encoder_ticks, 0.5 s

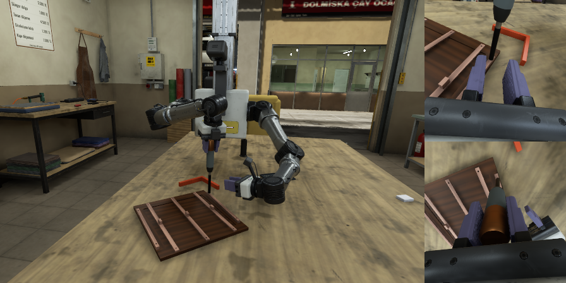R joints 89 5 -73 71 91 -115 39, 546 18 973, -18 -11 -98, -49 87 0, 30. L joints 63 22 -59 49 140 -97 86, 595 106 853, -47 -87 -14, -88 47 0, 26. Torso joints 201. Base. Camera 1449 161 1235, -96 -14 -25, -15 99 2
3059,2104,1213,2858,3081,742,2486,30,2761,2299,1372,2611,3643,950,3032,26,201,0,0,2048

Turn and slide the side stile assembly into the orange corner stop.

3059,2108,1214,2862,3081,742,2486,0,2761,2298,1372,2610,3643,949,3032,26,201,0,0,2048
